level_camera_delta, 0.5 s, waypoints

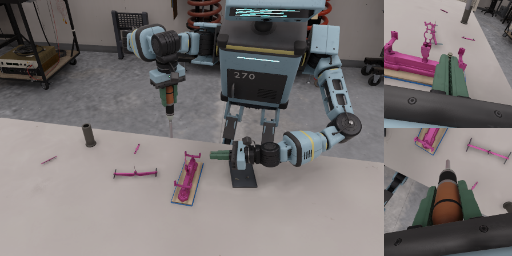R -81 541 886, 0 100 0, -84 0 -54, 30. L 79 746 827, -97 17 17, 18 0 98, 2. Base. Camera 861, 0 60 80, 100 0 0

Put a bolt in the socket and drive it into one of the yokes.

R611496457499500500470 L500500500500500500498 B500500500
